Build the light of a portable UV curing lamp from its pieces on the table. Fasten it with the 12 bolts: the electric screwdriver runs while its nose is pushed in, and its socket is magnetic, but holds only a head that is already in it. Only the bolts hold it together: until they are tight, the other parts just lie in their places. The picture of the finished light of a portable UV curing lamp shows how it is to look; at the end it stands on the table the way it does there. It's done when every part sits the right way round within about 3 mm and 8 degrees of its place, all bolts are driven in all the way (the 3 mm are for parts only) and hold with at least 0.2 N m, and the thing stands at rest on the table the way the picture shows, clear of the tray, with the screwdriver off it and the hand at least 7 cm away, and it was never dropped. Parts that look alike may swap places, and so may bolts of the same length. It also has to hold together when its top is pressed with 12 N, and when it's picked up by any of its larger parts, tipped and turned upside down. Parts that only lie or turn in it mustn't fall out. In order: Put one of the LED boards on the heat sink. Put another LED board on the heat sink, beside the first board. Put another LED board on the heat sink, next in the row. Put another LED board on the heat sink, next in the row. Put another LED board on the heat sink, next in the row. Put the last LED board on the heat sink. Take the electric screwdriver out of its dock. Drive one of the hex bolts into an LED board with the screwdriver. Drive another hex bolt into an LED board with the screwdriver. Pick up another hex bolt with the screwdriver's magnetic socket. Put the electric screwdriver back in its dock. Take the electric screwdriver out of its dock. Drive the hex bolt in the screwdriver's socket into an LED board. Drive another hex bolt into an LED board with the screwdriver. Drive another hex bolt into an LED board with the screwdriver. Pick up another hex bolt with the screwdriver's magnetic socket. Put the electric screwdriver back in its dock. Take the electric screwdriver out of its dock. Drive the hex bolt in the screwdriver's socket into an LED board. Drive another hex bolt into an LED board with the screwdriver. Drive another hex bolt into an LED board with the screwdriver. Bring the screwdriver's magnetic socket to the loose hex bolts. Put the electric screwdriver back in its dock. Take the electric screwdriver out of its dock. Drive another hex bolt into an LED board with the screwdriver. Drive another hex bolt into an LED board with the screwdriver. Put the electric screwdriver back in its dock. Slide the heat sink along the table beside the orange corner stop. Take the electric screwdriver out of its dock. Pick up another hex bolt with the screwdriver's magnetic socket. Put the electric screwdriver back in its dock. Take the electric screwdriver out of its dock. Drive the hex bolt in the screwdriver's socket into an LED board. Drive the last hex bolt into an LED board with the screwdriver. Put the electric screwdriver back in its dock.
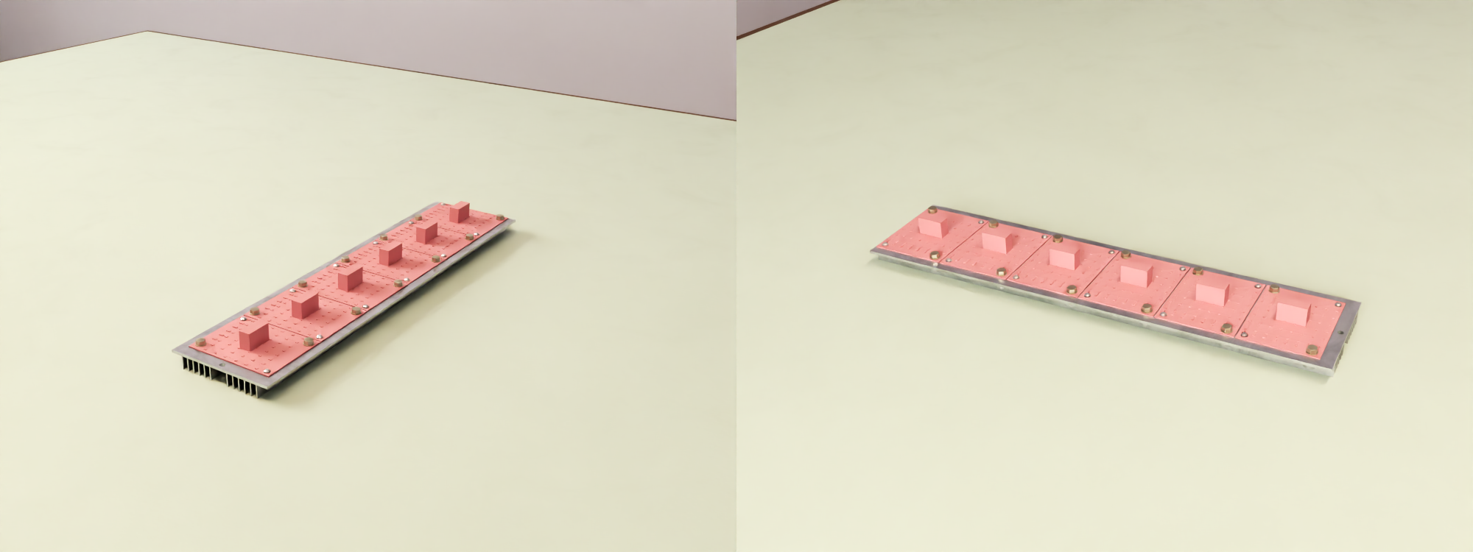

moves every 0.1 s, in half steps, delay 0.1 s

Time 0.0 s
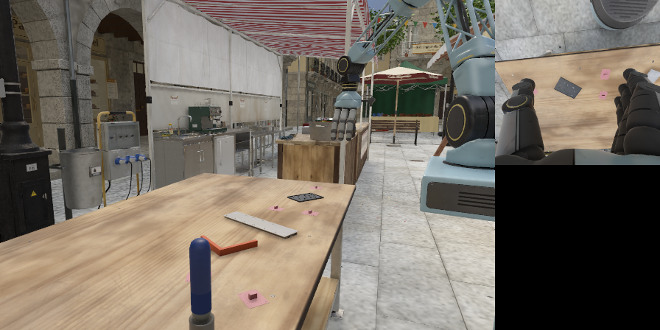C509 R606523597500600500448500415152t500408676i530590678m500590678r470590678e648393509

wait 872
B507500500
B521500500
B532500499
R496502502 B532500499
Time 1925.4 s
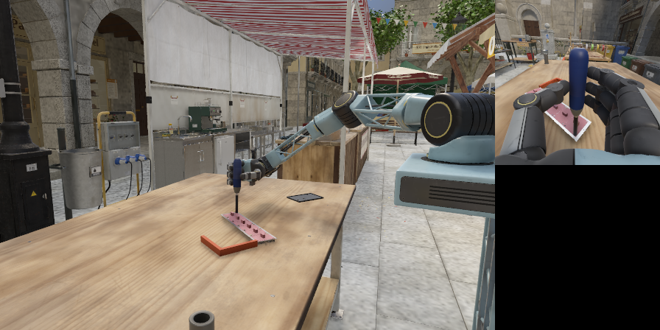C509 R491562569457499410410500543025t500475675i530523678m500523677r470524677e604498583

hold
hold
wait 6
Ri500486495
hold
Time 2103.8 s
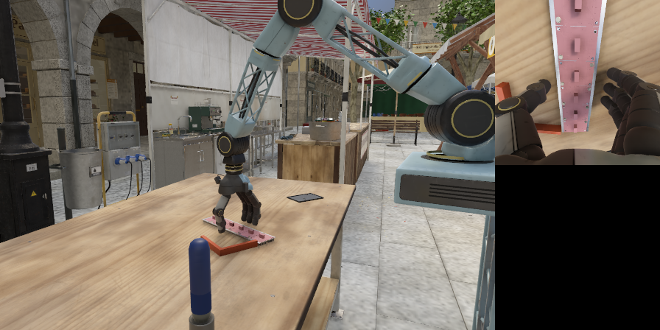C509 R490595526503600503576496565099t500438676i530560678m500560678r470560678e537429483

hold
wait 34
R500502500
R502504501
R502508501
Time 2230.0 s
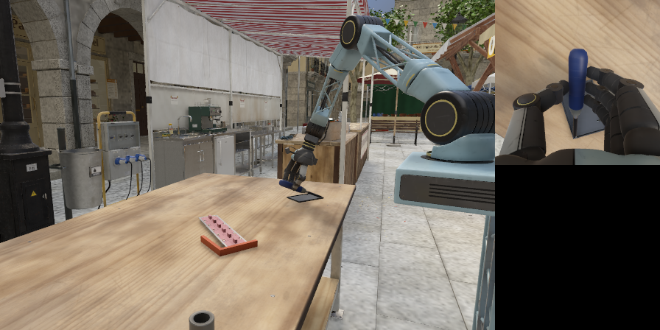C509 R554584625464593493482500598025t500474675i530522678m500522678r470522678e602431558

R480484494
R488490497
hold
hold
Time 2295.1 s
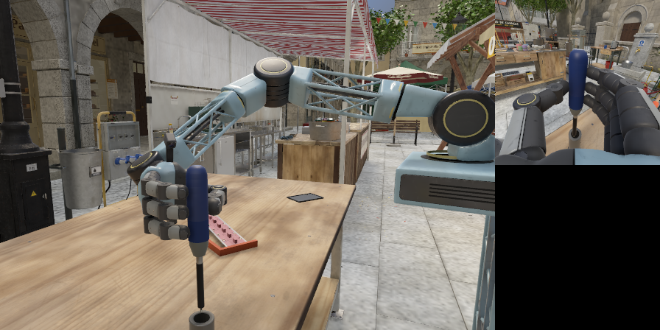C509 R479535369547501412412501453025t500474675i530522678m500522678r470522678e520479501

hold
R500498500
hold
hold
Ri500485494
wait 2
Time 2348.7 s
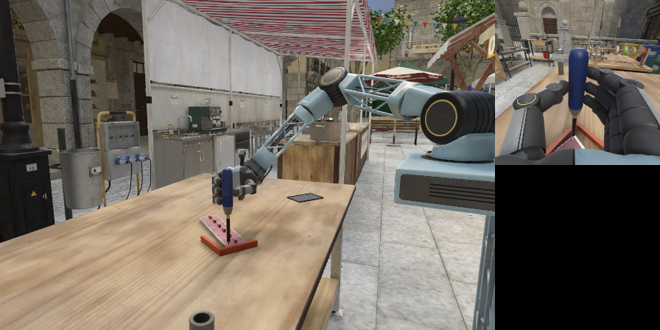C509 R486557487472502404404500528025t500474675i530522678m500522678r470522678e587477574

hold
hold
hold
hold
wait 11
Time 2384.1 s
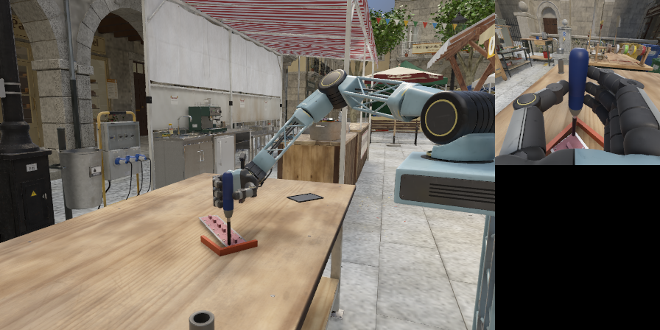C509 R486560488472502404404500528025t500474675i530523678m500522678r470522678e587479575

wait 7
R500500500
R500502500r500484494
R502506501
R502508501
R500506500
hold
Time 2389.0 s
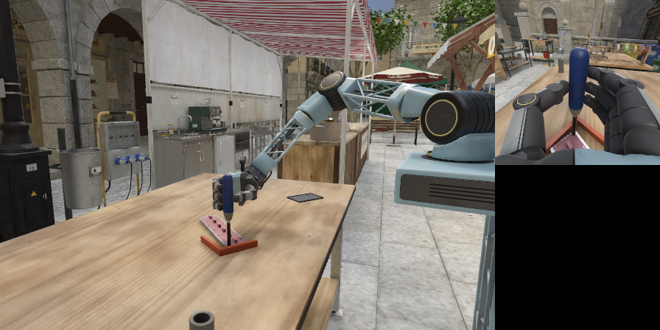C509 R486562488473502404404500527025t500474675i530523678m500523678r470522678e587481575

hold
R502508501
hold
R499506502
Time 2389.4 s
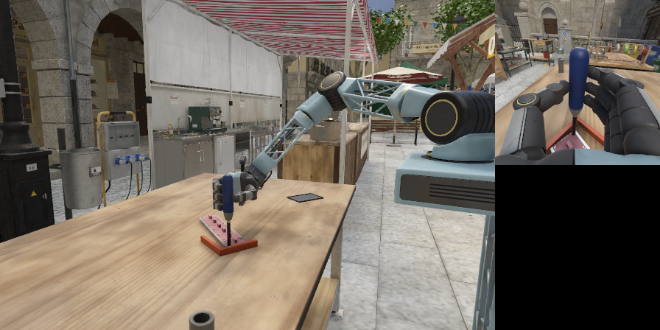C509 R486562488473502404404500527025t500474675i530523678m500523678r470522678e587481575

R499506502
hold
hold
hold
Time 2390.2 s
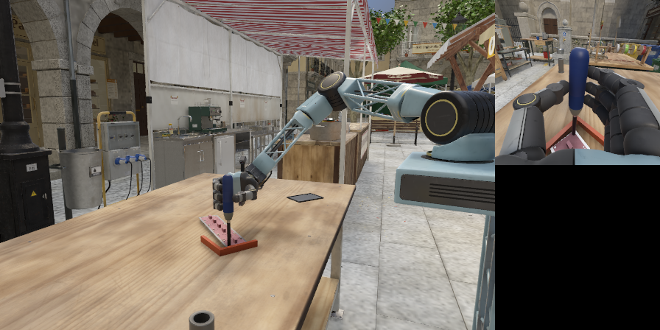C509 R486562488473502404404500527025t500474675i530523678m500523678r470522678e587482575

hold
Re550568530
hold
hold
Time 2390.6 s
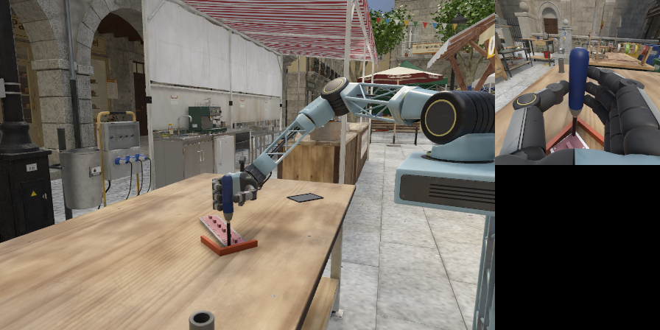C509 R486562488473502404404500527025t500474675i530523678m500523678r470522678e590486577

hold
hold
Rr500484494
hold
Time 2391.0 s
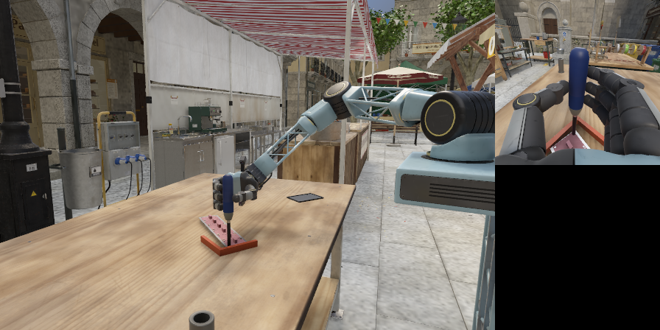C509 R486562488473502404404500527025t500474675i530523678m500523678r470522678e593490579

hold
hold
hold
hold
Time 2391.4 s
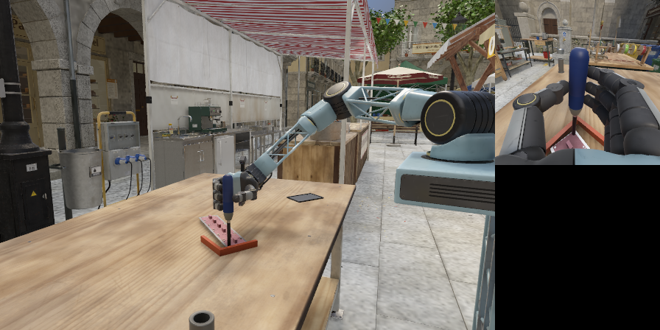C509 R486562488473502404404500527025t500474675i530523678m500523678r470522678e593490579

hold
hold
hold
hold
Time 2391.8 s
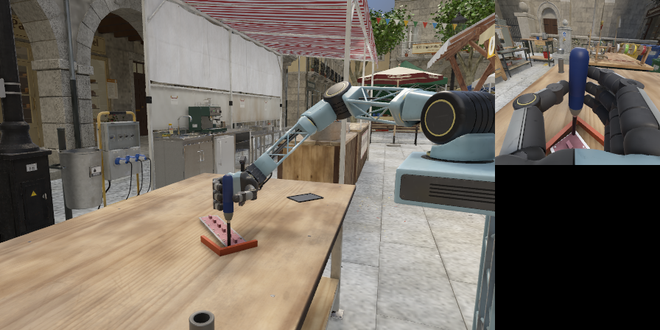C509 R486562488473502404404500527025t500474675i530523678m500523678r470522678e593490579

hold
hold
hold
hold
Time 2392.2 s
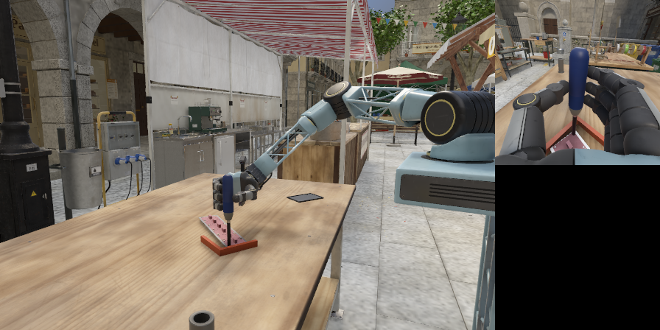C509 R486562488473502404404500527025t500474675i530523678m500523678r470522678e593490579

hold
hold
hold
hold
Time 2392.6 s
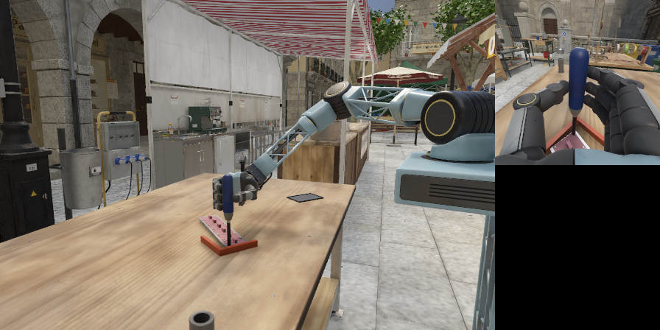C509 R486562488473502404404500527025t500474675i530523678m500523678r470522678e593490579

hold
hold
hold
Ri500484494
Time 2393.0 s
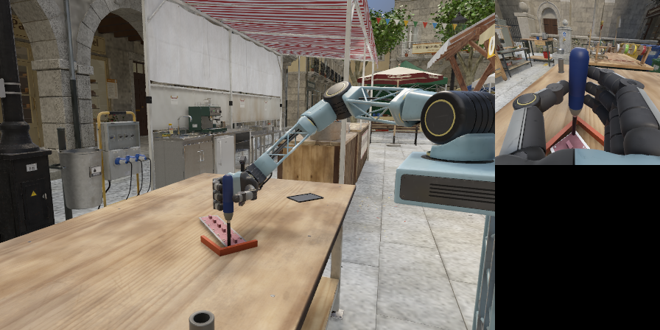C509 R486562488473502404404500527025t500474675i530523678m500523678r470522678e593490579

hold
hold
hold
Ri500485495
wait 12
Rm500485494
hold
Rt500524491
Rm500485495
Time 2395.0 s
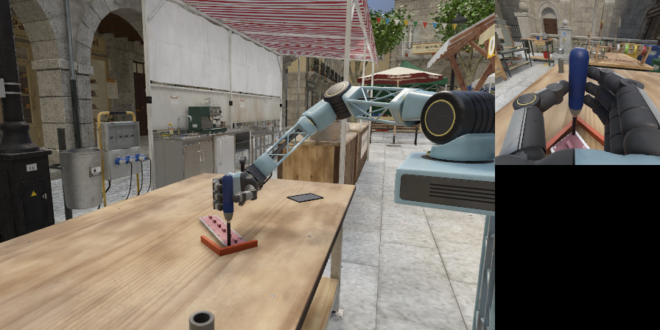C509 R486562488473502404404500527025t500474675i530523678m500522678r470522678e593490579

hold
hold
hold
hold
Rt500525490
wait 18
R500502500
R501498498502500501500
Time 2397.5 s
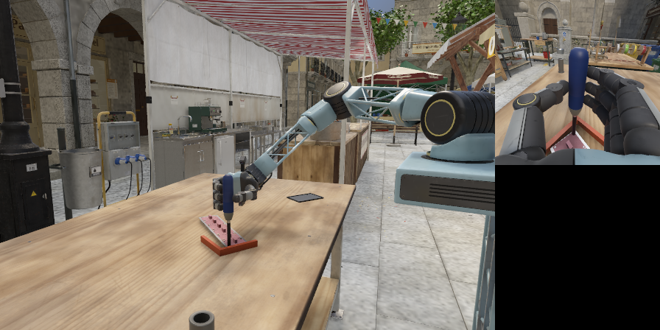C509 R486562488473502404404500527025t500474675i530523678m500522678r470522678e593490579

R504496493505500503500
R509496482513500506500
R514498468525500509500
R519500457533500512500
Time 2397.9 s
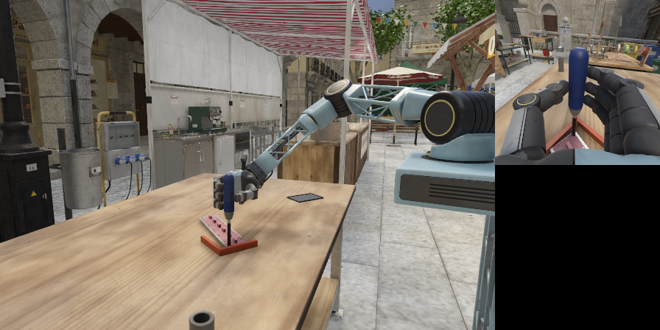C509 R487561486473505404404497527025t500474675i530523678m500522678r470522678e594487578

R521504454536500514500
R520506458533500515500
R516504468526500512500
R510502478517500507500
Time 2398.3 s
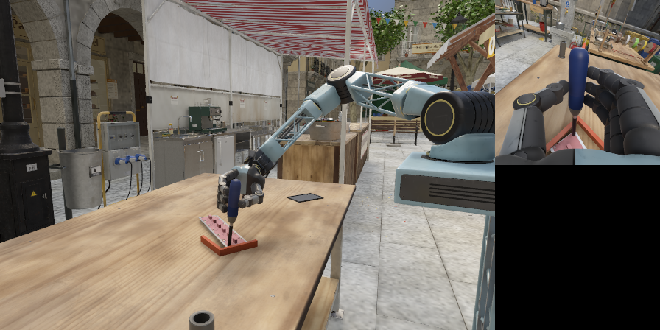C509 R491562477471525408405480524025t500474675i530522678m500522678r470522678e595473576

R506496487509500504500
R503486492504500501500
R500474493503500499500
R499470490
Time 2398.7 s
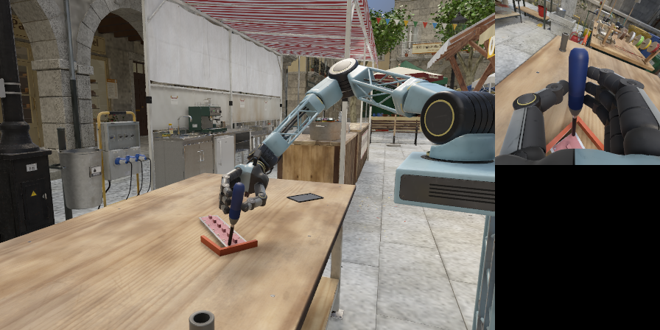C509 R493562474470532410406475523025t500474675i530522678m500522678r470522678e596468575

R499474490r500485495
R499484494
R498492499
hold
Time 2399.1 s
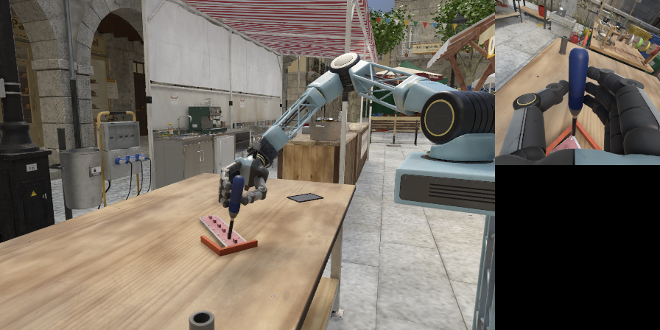C509 R492557472470533411406475522025t500474675i530522678m500522678r470522678e596464574

hold
hold
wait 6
R500498500502500501500
hold
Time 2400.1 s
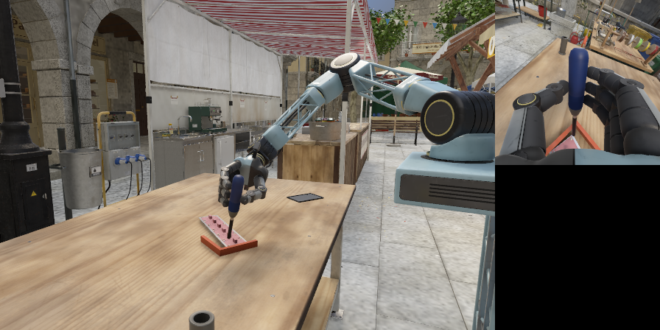C509 R492557472470533411406475522025t500474675i530522678m500522678r470522678e596464574

hold
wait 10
Ri500485494
hold
hold
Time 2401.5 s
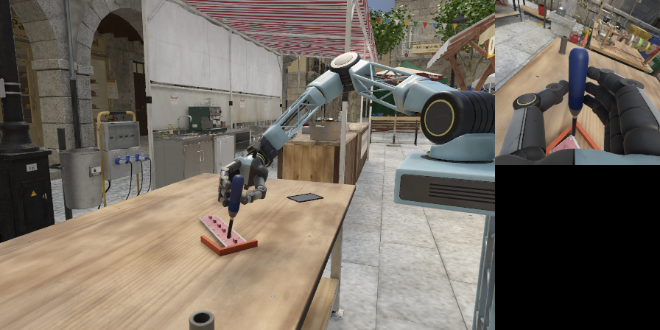C509 R492556472470533411406474522025t500474675i530522678m500522678r470522678e596463573

Ri500485495
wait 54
Ri500486495
hold
hold
hold
hold
hold
hold
hold
hold
hold
hold
hold
hold
hold
hold
hold
hold
hold
hold
hold
hold
hold
hold
hold
hold
hold
hold
hold
hold
hold
hold
hold
hold
hold
hold
hold
hold
hold
hold
hold
hold
hold
hold
hold
hold
hold
hold
hold
hold
hold
hold
hold
R499498504
R497494515501502498500
R495490533504504498500
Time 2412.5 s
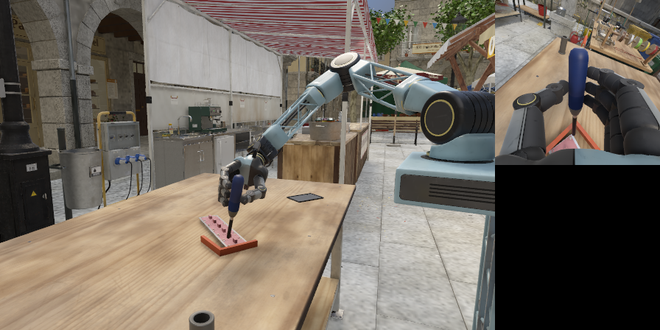C509 R492556473470534411406474522025t500474675i530522678m500522678r470522678e596463573

R499486552507508497500
R504488567511514495500
R507490581514518493500
R507496584517520489500
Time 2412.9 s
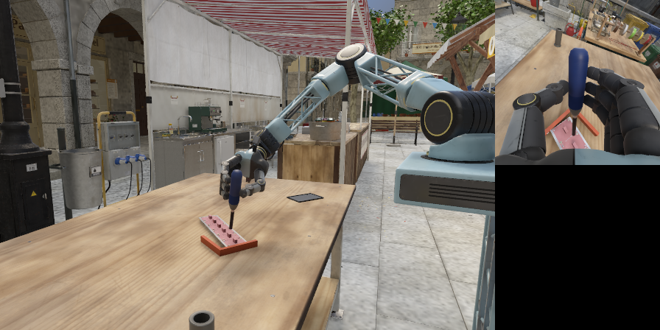C509 R492554485464540416407476528025t500474675i530522678m500522678r470522678e602456572

R507504588518522488500
R506512590518522488500
R504514591519522486500
R503514590519522486500
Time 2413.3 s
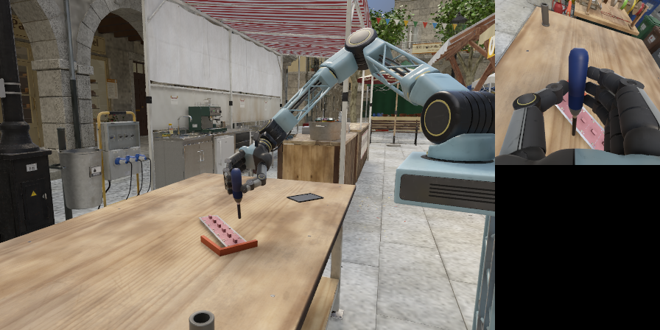C509 R493556505455553428411479540025t500474675i530522678m500522678r470522678e609444568

R502514592519522486500
R501516597519522486500
R496516600517520485500
R493516601517520485500
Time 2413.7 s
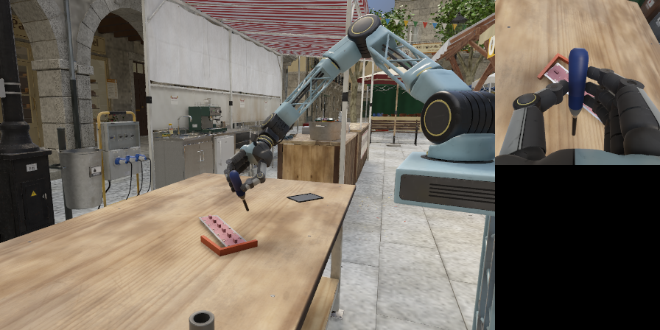C509 R493560526451567444416483552025t500474675i530522678m500522678r470522678e609434562

R494516604518522483500t500526489
R498516604517522482500
R500514605514526483500
R502514609511532483500
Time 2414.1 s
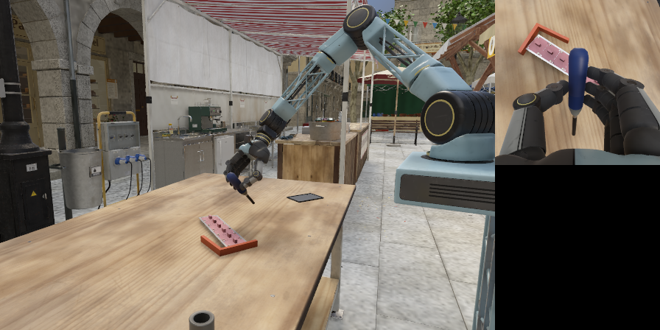C509 R492564548452578459424486563025t500474675i530522678m500522678r470522678e603428556

R510510609509536487500
R516504606507542490500
R524504609504548491500
R525506612502548489500
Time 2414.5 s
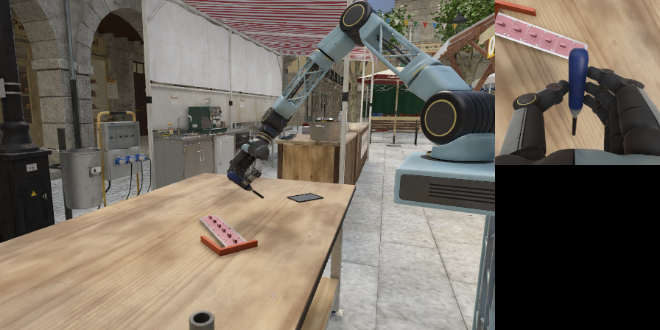C509 R495566572451584477443489582025t500474675i530522678m500522678r470522678e600425552

R526508613501546491500
R531506616500546493500
R538504613500544493500
R540504607500542493500
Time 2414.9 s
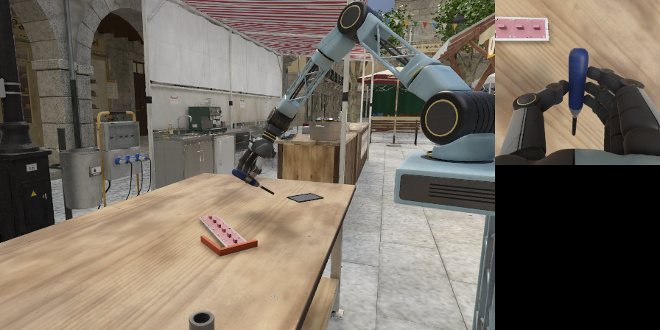C509 R501568598451587493474493596025t500474675i530522678m500522678r470522678e598425551

R541502606500542493500
R545498606499542494500
R548498606499540494500
R553504604497540493500
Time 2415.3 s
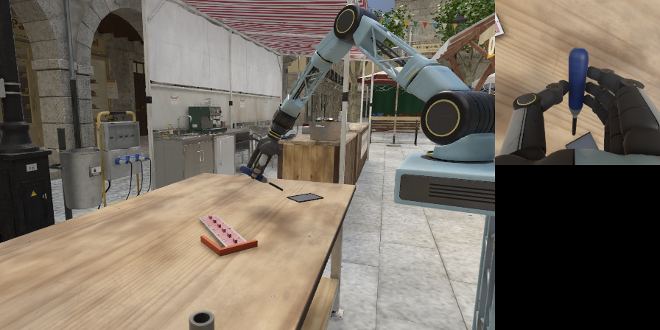C509 R510568621455589506504495600025t500474675i530522678m500522678r470522678e595427552

R556508601497538493500
R557508599498538496500
R559506599498538496500
R561506597496538495500
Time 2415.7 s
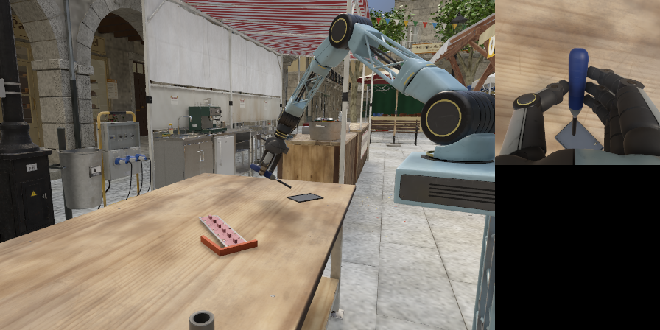C509 R522570643461591515532498595025t500474675i530522678m500522678r470522678e591432554

R557508592496536495500
R557516585498532496500
R554526571498526496500
R545534556498520499500
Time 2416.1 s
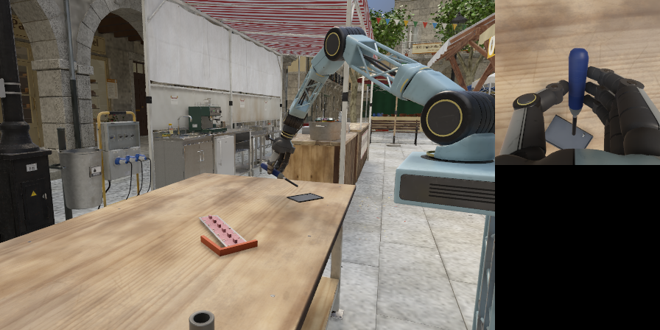C509 R535573663468592521554499584025t500474675i530522678m500522678r470522678e588441559

R532536538500514500500
R527532525501510498500
R516522513
R507512504
